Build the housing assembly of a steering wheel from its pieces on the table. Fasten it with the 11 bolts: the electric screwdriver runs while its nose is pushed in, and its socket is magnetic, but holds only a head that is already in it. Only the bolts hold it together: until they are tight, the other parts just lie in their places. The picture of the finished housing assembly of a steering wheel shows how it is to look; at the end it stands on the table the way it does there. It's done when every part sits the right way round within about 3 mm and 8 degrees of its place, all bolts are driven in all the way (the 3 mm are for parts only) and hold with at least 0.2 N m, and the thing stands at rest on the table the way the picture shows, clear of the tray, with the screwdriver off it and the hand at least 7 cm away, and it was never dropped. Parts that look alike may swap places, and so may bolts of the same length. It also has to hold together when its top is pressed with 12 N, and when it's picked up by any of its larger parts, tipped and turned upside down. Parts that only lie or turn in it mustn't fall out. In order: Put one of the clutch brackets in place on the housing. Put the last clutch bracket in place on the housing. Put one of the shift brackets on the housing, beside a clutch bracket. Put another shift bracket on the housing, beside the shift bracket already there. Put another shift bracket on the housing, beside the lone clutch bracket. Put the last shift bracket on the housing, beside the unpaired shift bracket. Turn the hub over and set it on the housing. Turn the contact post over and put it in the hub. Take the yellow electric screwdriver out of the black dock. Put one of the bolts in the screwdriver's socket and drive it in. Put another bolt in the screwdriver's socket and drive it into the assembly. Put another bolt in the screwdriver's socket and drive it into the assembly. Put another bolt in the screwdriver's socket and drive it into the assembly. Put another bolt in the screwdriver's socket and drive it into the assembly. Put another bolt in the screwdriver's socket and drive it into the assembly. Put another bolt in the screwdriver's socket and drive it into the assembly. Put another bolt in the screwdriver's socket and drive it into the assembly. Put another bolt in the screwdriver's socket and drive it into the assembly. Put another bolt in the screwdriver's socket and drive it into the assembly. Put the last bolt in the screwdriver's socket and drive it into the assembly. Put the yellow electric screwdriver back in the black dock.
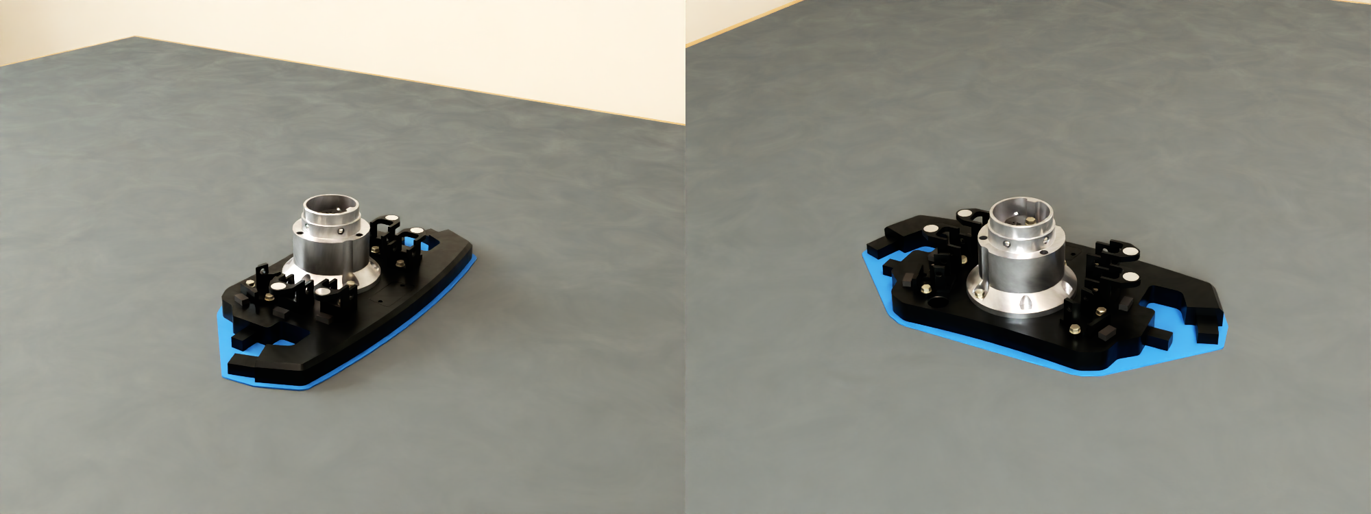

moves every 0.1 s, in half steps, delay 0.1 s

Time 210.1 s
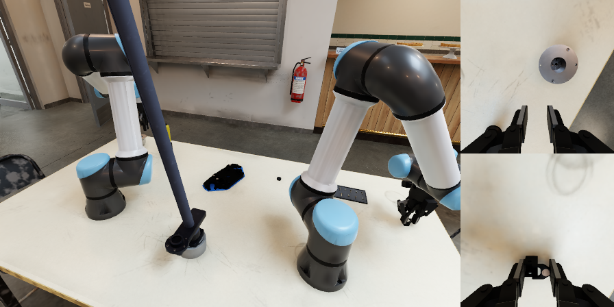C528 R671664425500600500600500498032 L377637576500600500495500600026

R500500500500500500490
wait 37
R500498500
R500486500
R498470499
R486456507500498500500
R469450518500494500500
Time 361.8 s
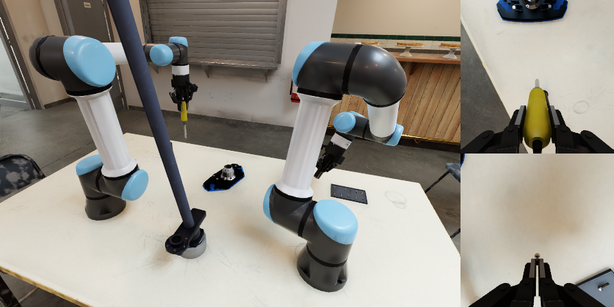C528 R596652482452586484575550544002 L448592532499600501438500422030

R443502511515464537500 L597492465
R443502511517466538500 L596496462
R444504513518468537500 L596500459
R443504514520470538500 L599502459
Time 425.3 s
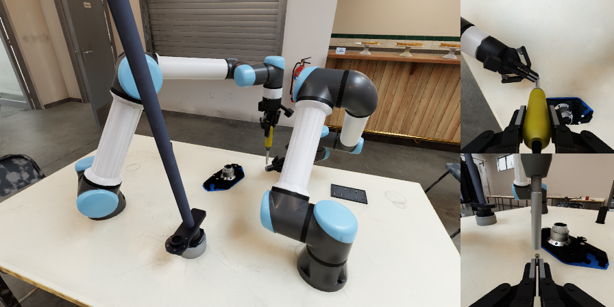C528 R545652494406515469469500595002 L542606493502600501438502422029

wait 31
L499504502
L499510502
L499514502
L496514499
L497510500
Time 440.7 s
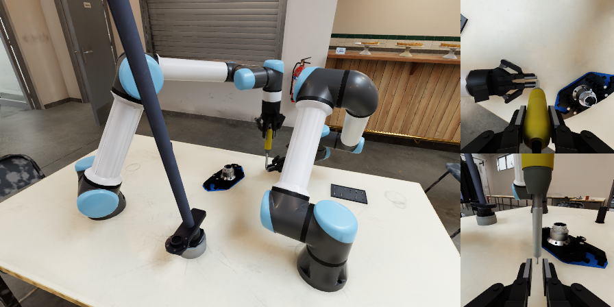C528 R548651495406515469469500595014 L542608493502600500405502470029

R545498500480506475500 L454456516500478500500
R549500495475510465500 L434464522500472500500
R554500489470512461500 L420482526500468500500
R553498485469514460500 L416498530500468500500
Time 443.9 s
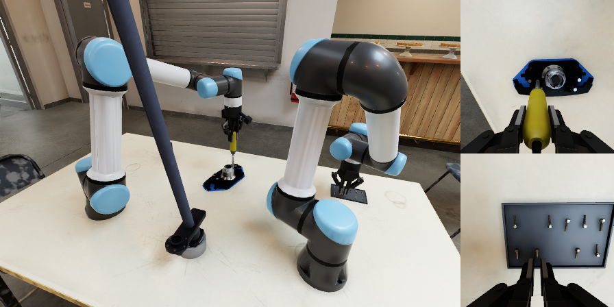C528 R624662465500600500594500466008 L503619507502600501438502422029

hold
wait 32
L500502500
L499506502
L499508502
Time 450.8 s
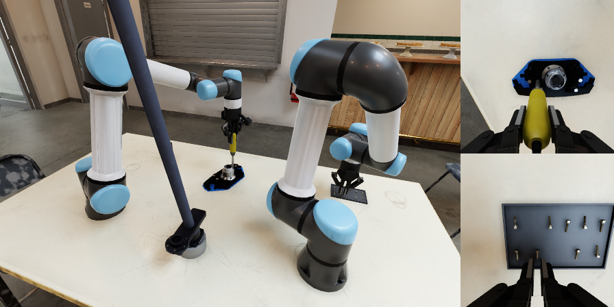C528 R624662465500600500594500466008 L503621507502600501438502422029

hold
hold
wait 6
L500498497
hold
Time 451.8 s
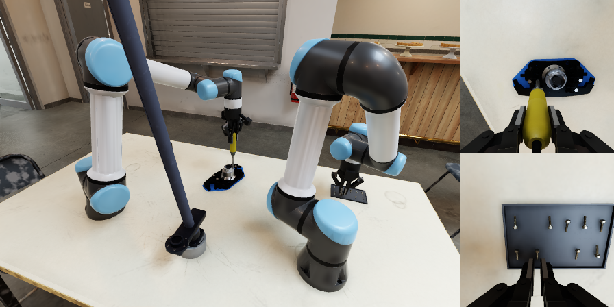C528 R624662465500600500594500466008 L503621507502600501438502422029

hold
hold
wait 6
L500498503
hold
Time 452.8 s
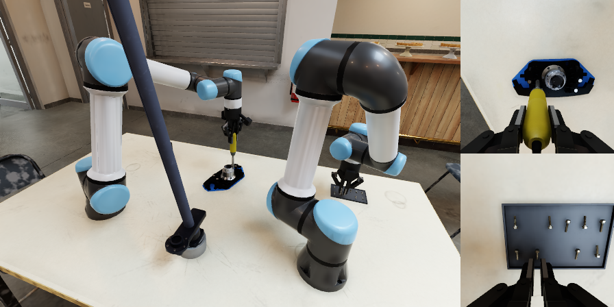C528 R624662465500600500594500466008 L503621507502600501438502422029

hold
hold
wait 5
L500500500
hold
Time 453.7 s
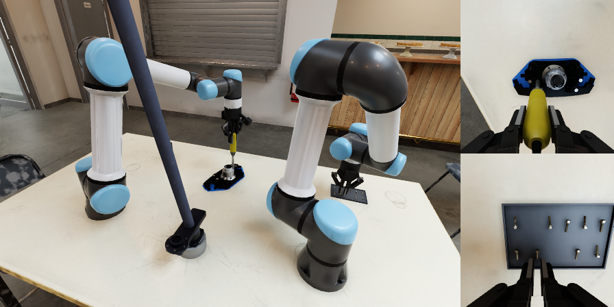C528 R624662465500600500594500466008 L503621507502600501438502422029

L500502500
L500502500
L500504500
L500502500
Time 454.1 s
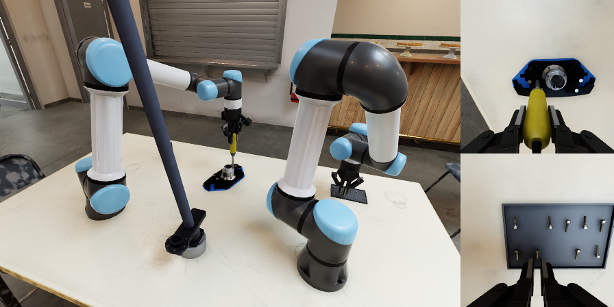C528 R624662465500600500594500466008 L503622507502600501438502422029

L500502500
L500504500
L500502500
hold
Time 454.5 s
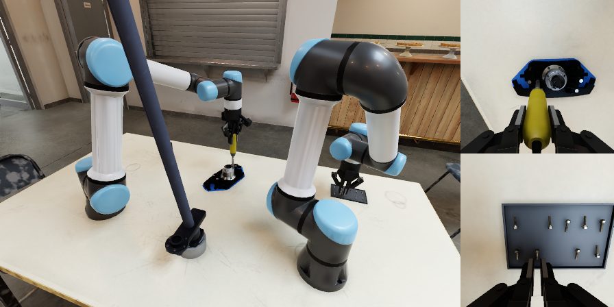C528 R624662465500600500594500466008 L503622507502600501438502422029

hold
hold
hold
hold
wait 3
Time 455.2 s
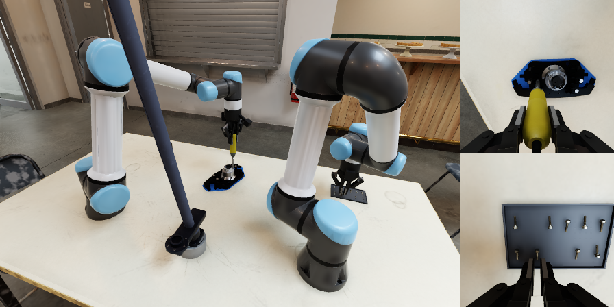C528 R624662465500600500594500466008 L503623507502600501438502422029

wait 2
L500502500
L500508500
L500512500
L500510500
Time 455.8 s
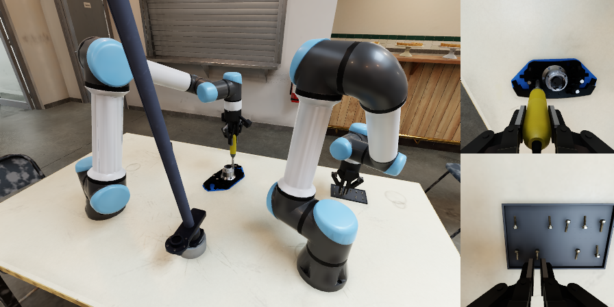C528 R624662465500600500594500466008 L503624507502600501438502422029

L500510500
hold
hold
hold
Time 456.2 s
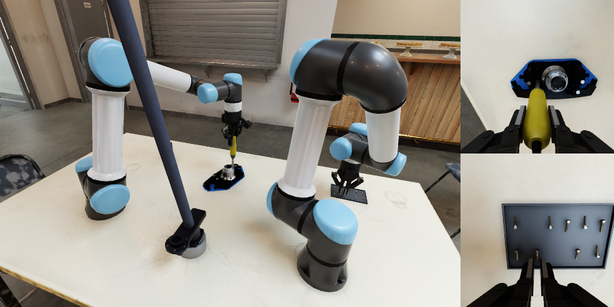C528 R624662465500600500594500466008 L503625507502600501438502422029

hold
hold
hold
L500508500
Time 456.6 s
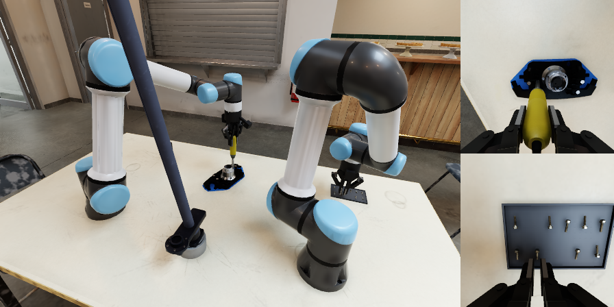C528 R624662465500600500594500466008 L503625507502600501438502422029

L500510500
hold
hold
L499510502
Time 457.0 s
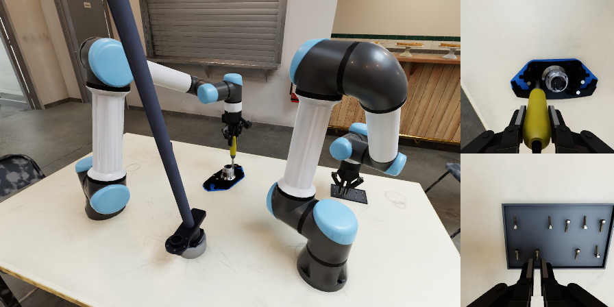C528 R624662465500600500594500466008 L503625507502600501438501422029

hold
hold
L498510499
hold
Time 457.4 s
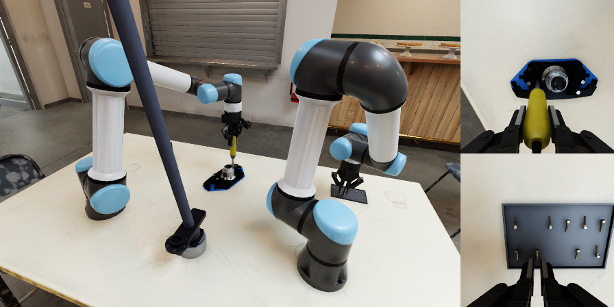C528 R624662465500600500594500466008 L503625507502600500438501422029

hold
hold
L500510500
hold
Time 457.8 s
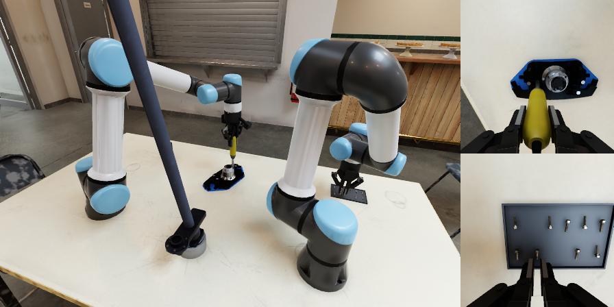C528 R624662465500600500594500466008 L503626507502600501438502422029

L500510500
hold
hold
L500510500
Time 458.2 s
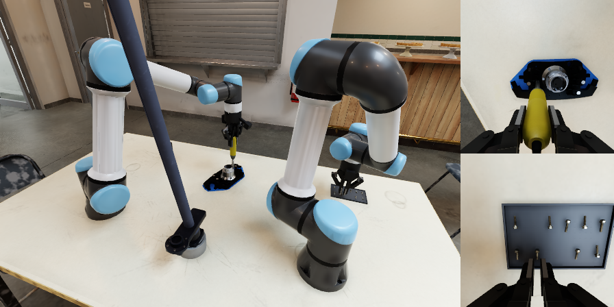C528 R624662465500600500594500466008 L503626507502600500438501422029

hold
hold
L498510499
hold
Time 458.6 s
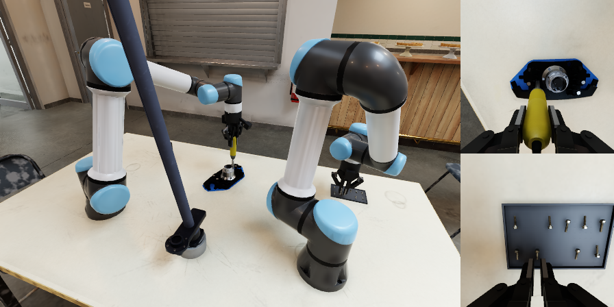C528 R624662465500600500594500466008 L503626507502600501438501422029

hold
L499510502
hold
L500510500
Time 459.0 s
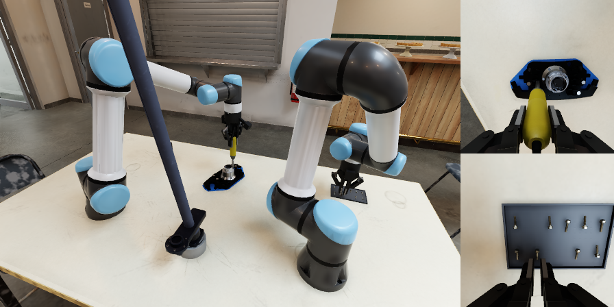C528 R624662465500600500594500466008 L503626507502600500438501422029

hold
L500510500
hold
L500512500
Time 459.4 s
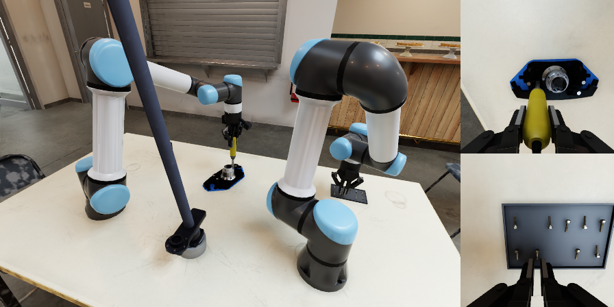C528 R624662465500600500594500466008 L503626507502600500438501422029

hold
hold
hold
hold
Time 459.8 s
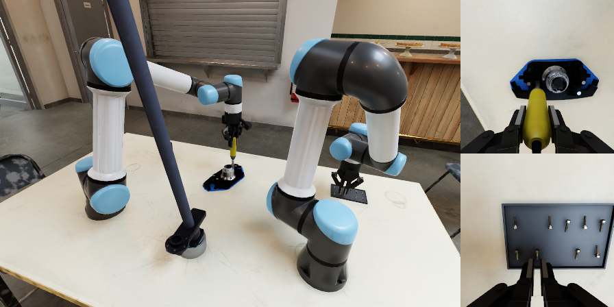C528 R624662465500600500594500466008 L503626507502600501438501422029

hold
hold
hold
hold
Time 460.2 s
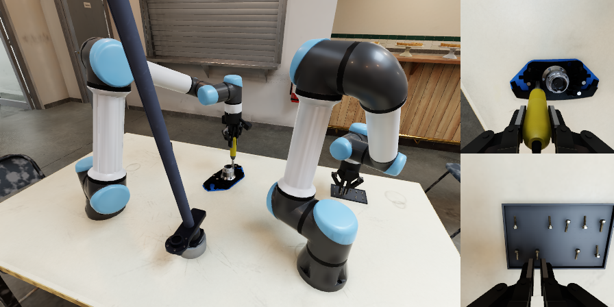C528 R624662465500600500594500466008 L503627507502600501438501421029

hold
hold
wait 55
R500502500
R500504500
